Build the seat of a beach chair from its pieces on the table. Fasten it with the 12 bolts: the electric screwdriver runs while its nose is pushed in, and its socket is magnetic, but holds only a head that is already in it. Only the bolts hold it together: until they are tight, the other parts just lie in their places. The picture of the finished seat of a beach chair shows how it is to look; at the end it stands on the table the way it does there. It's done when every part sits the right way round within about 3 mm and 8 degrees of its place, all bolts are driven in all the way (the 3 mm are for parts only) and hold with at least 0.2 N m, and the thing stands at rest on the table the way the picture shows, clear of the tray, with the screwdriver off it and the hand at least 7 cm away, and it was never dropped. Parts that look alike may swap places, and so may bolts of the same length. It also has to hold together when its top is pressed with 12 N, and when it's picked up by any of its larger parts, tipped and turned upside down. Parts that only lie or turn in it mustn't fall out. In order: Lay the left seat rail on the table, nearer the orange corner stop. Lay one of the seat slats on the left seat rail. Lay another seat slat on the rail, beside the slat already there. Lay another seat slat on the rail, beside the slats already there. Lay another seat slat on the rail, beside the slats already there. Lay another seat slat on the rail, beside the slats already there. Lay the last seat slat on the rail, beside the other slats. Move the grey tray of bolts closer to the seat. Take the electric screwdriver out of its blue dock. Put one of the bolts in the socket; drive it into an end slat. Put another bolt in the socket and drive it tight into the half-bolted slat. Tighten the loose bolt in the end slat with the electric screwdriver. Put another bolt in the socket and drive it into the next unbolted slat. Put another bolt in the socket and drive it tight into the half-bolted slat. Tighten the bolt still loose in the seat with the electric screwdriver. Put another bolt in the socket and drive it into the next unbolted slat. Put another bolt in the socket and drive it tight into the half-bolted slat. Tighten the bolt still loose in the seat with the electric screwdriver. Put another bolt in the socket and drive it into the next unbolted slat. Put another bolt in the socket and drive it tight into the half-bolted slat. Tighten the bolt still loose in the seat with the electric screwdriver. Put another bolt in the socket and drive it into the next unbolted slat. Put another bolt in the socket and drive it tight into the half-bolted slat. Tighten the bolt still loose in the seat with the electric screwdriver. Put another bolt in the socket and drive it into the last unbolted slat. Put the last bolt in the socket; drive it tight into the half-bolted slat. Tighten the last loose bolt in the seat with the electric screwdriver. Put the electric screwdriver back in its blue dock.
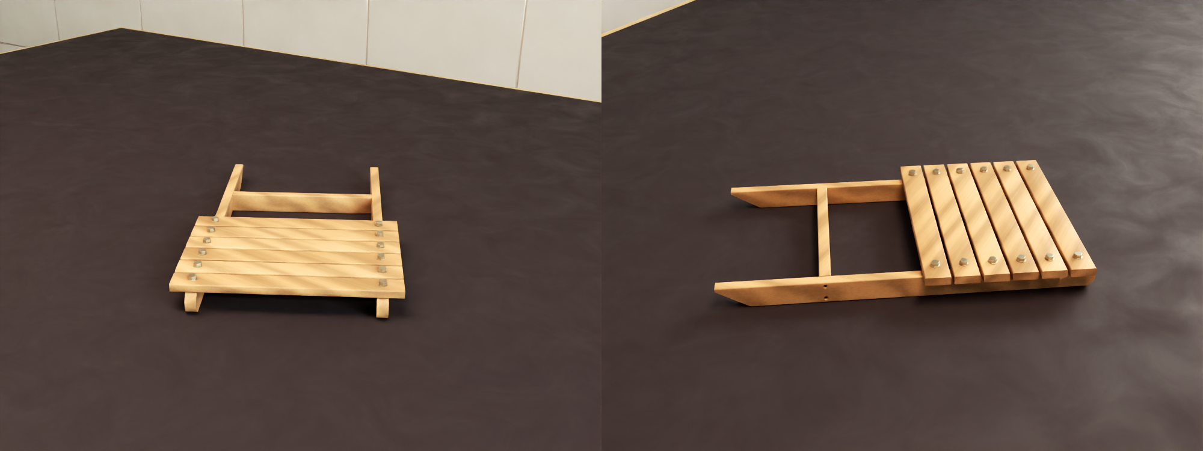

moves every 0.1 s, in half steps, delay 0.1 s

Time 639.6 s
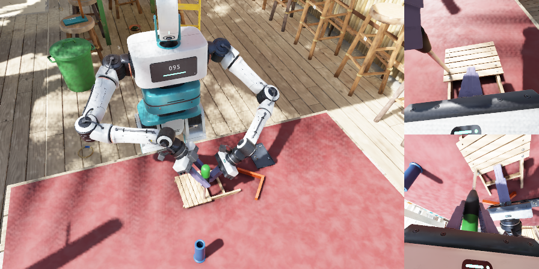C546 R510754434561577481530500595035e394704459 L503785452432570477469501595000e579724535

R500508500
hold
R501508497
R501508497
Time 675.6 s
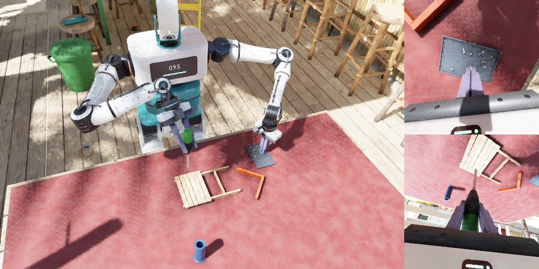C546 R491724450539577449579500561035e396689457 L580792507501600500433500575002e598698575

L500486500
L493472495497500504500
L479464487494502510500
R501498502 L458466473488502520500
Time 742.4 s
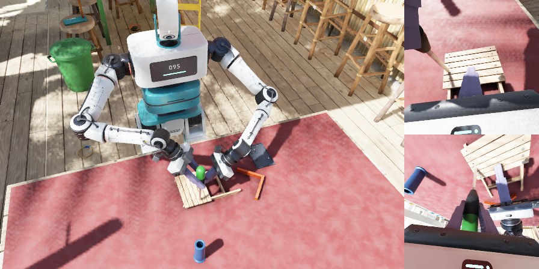C546 R505754432561577481530500595035e390703460 L498785451432570477468501595000e577724532

hold
R498500501
R500500500
R502500499
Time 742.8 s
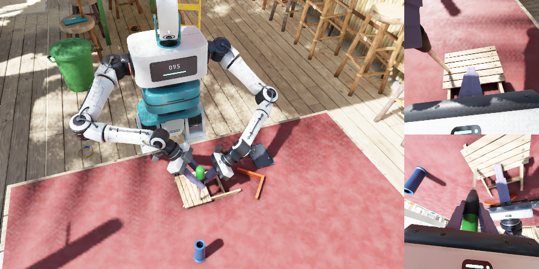C546 R505754432561576481530500595035e389703460 L498785451432570477468501595000e577724532

R504500498
hold
hold
hold
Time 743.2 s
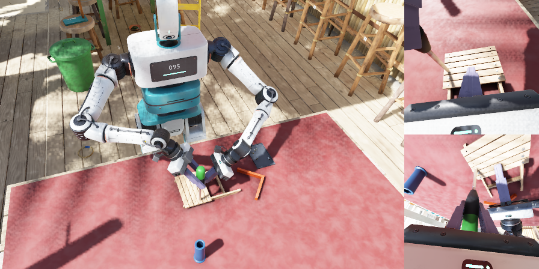C546 R505754432561577481530500595035e390703460 L498785451432570477468501595000e577724532

hold
hold
hold
hold
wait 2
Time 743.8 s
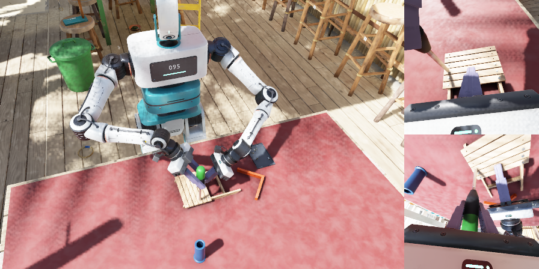C546 R505754432561577481530500595035e390703460 L498785451432570477468501595000e577724532

hold
R499502498
R500504500
R500506500
R501508497
hold
R501508497
hold
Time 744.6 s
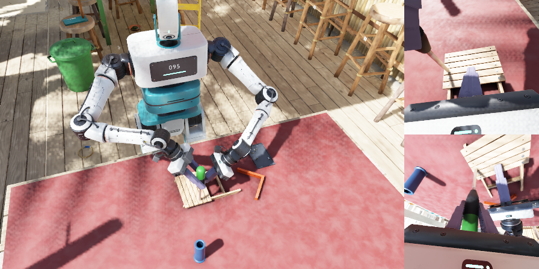C546 R505754432561577481530500595035e390703460 L498785451432570477468501595000e577724532

R500508500
R500510500
hold
R501510497
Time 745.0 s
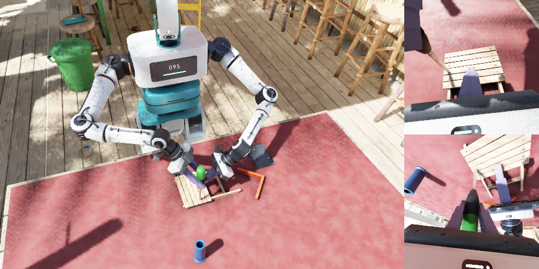C546 R505754432561577481530500595035e390703460 L498785451432570477468501595000e577724532

hold
hold
R500510500
hold
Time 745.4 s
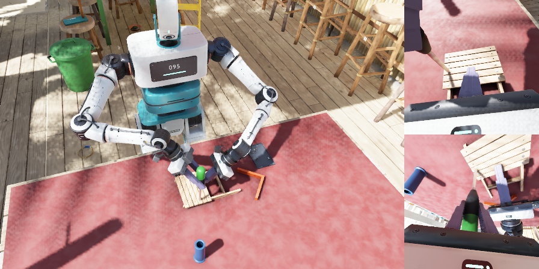C546 R505754432561577481530500595035e390703460 L498785451432570477468501595000e577724532

R499512498
hold
hold
hold
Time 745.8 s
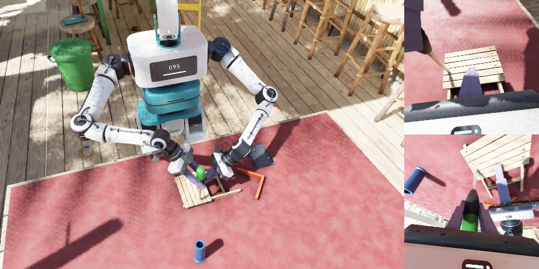C546 R505755432561577481530500595035e390703460 L498785451432570477468501595000e577724532

R501512497
hold
hold
R499512498
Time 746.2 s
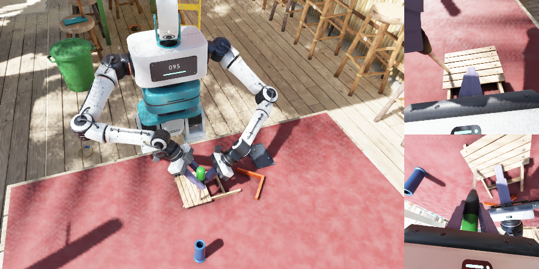C546 R505755432561577481530500595035e390703460 L498785451432570477468501595000e577724532

hold
hold
hold
R501512497
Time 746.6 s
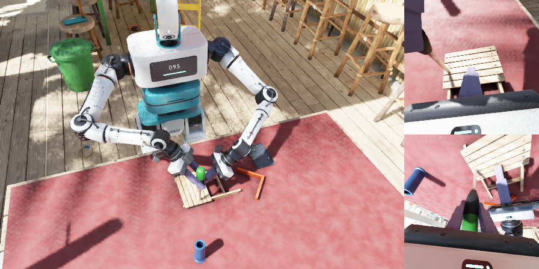C546 R505755432561577481530500595035e390703460 L498785451432570477468501595000e577724532

R501514497
hold
hold
hold
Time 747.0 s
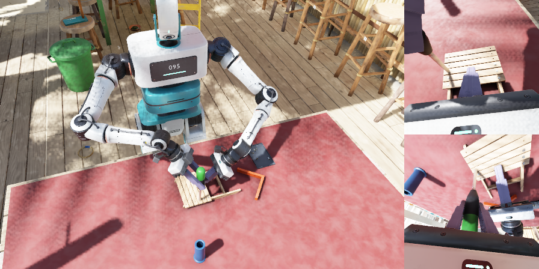C546 R505755432561577481530500595035e390703460 L498785451432570477468501595000e577724532

hold
hold
hold
hold
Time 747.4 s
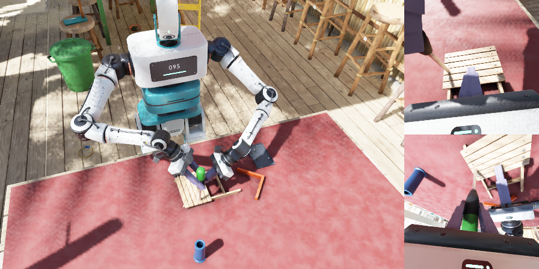C546 R505755432561577481530500595035e390703460 L498785451432570477468501595000e577724532

hold
hold
hold
hold
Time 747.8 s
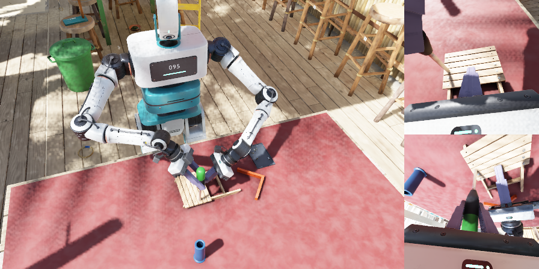C546 R505755432561577481530500595035e390704460 L498785451432570477468501595000e577724532

hold
hold
hold
hold
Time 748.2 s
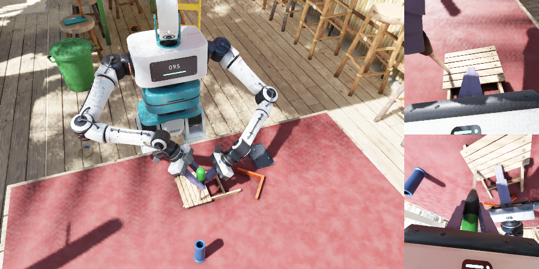C546 R505756432561577481530500595035e390704460 L498785451432570477468501595000e577724532

hold
hold
hold
hold
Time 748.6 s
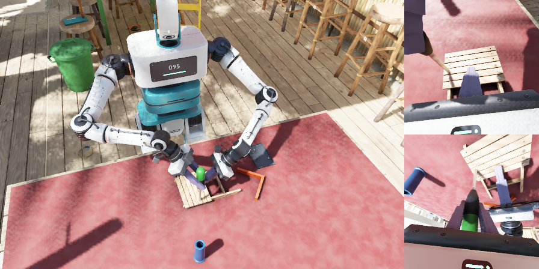C546 R505756432561577482529500596035e390704460 L498785451432570477468501595000e577724532

hold
hold
hold
hold
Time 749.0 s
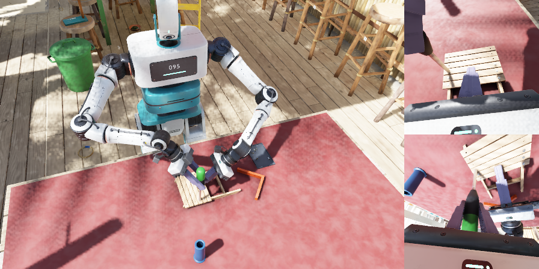C546 R505756432561577481530500595035e390704460 L498785451432570477468501595000e577724532

hold
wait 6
R501504497
R501500497
R501500497
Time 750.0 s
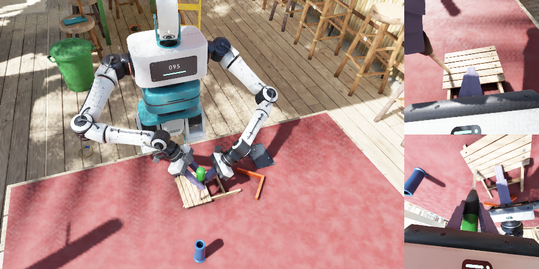C546 R505755432561577481530500595035e390703460 L498785451432570477468501595000e577724532

hold
hold
hold
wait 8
R500498500
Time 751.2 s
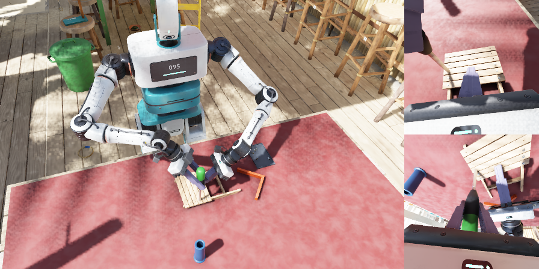C546 R505755432561577481530500595035e390703460 L498785451432570477468501595000e577724532

R500494500
R495486503
R487476509
R470474528
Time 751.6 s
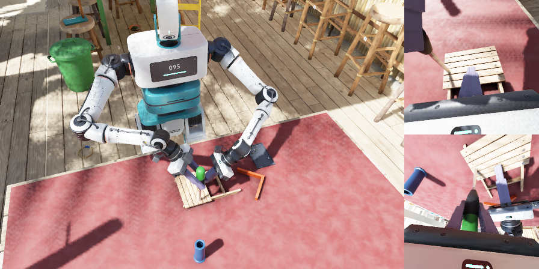C546 R505754432561576481530500595035e389703460 L498785451432570477468501595000e577724532

R457480546e450484514
R456488565
R461494579
R474500581
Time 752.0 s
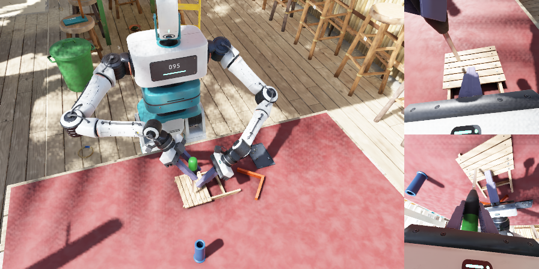C546 R496750442561577480531500595035e380700462 L498785451432570477468501595000e576723532

R487504576
R500506566
R509508554
R512506539
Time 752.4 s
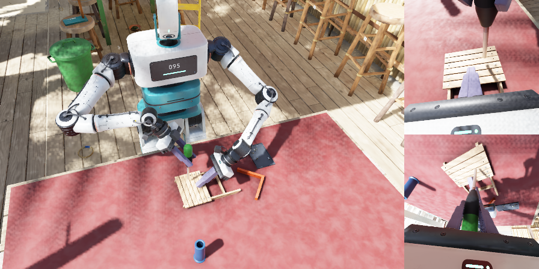C546 R492750459561577480531500595035e376703464 L498785451432570477468501595000e576723532

R509502525
R504500511
hold
R500500500
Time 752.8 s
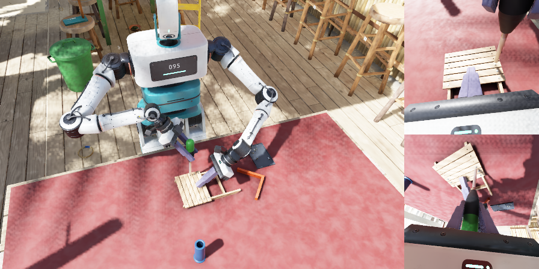C546 R494751465561577481530500595035e379704464 L498785451432570477468501595000e576723532

hold
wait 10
R502502499
R502506499
R499510498
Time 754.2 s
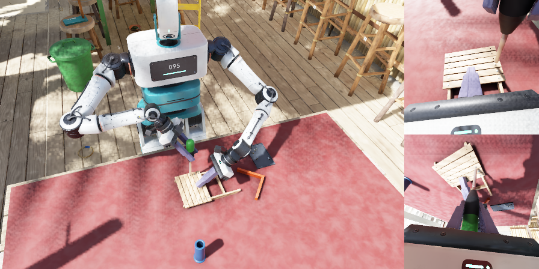C546 R494751465561577481530500595035e379705464 L498785451432570477468501595000e576723532

R499510498
R499508498e499498498
R501506497
R501504497
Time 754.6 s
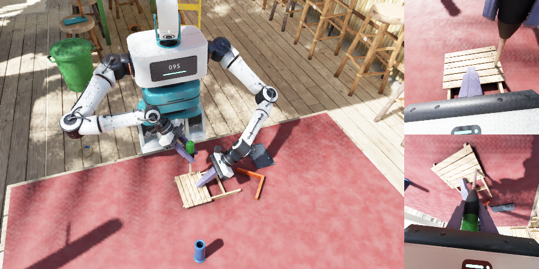C546 R494754465561577481530500595035e378705464 L498785451432570477468501595000e576723532

R500504500
R500508500
R500510500
R500512500
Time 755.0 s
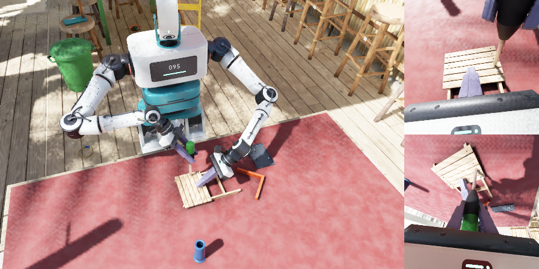C546 R494754465561577481530500595035e378705464 L498785451432570477468501595000e577724532

hold
R499510498
R500510500
R500510500
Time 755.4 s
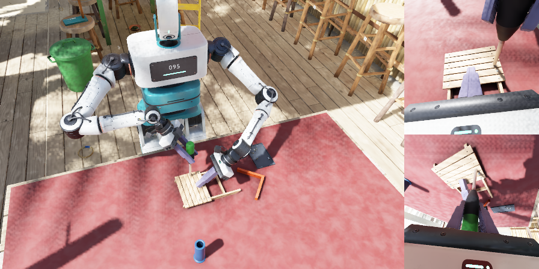C546 R494755465561577480530501595035e378706464 L498785451432570477468501595000e577724532

hold
R501510497
hold
hold
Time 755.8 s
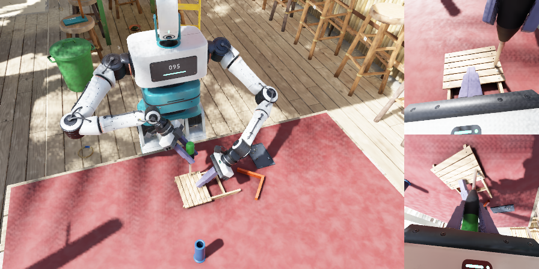C546 R494755465561577481530500595035e378706464 L498785451432570477468501595000e577724532

R501508497
hold
R501510497
hold
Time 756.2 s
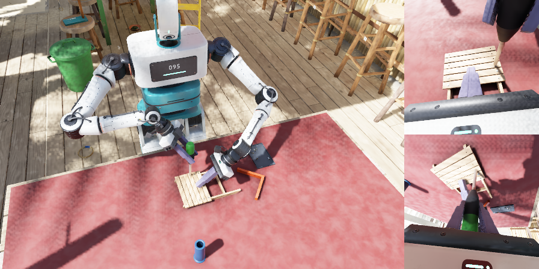C546 R494755465561577481530500595035e379706464 L498785451432570477468501595000e577724532

hold
hold
hold
R501510497
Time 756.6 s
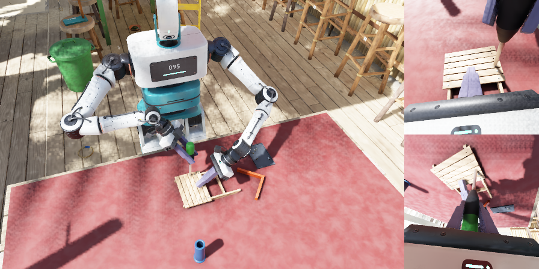C546 R494755465561577481530500595035e379706464 L498785451432570477468501595000e577724532

hold
hold
hold
hold
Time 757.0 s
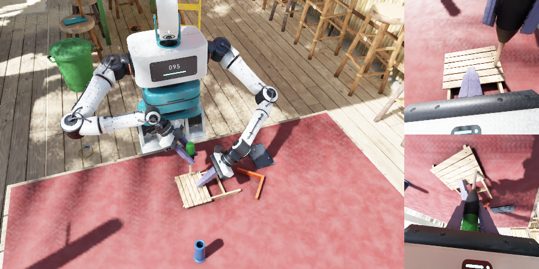C546 R494756465561577481530500595035e379706464 L498785451432570477468501595000e577724532

hold
hold
hold
R501508497
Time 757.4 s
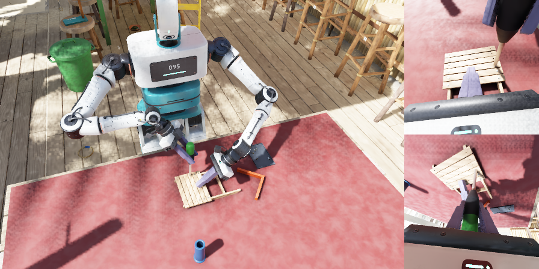C546 R494756465561577481530500596035e379706464 L498785451432570477468501595000e577724532

hold
hold
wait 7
R501506497
R501502497
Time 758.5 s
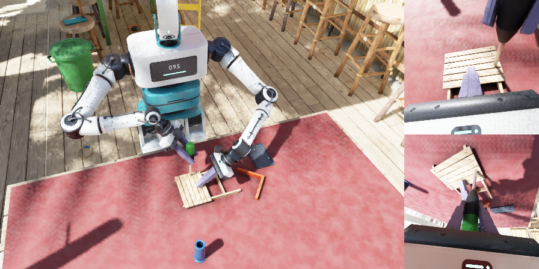C546 R494756465561577481530500595035e378706464 L498785451432570477468501595000e577724532

R501498497
hold
R501500497
hold
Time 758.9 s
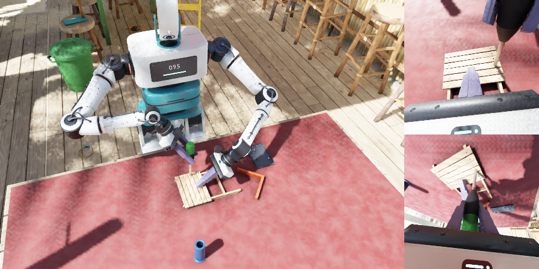C546 R494755465561577481530500595035e378706464 L498785451432570477468501595000e577724532

hold
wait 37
R502496499
R502486499
R502472499
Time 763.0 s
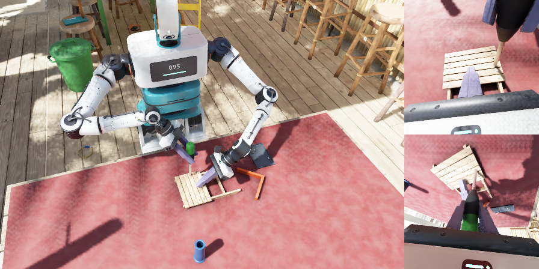C546 R494755465561577481530500595035e379706464 L498785451432570477468501595000e577724532

R499456498 L504520507
R498452496500502500500 L503518505
R498446492500510500500 L502510504
R496448484501518502500 L502500504
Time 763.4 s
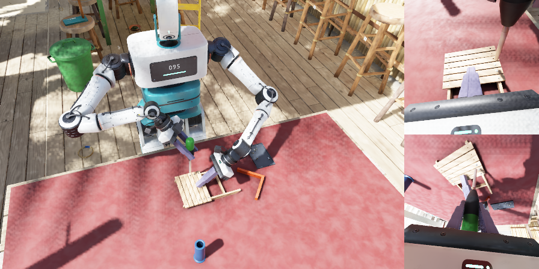C546 R494747465561577480531500595035e379702463 L498785451432570477468501595000e577724532

R495452475502528504500 L505484504500504496500e507480496
R495454471502536504500 L507466505494508494500
R493454467499540503500 L523464513484520488500
R490456465498540501500 L541478525474536478514
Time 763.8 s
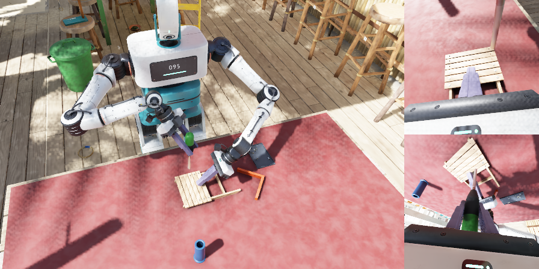C546 R493736460554578470549499587035e384696460 L499782451434572478471503596000e578720531

R491458466499538498500e534470488 L559488532465550469507
R493460470498536496500 L570500539462560464500e530468525
R495466478496530497500 L576504543461568462500
R496476484496520497500 L578502542463572461494
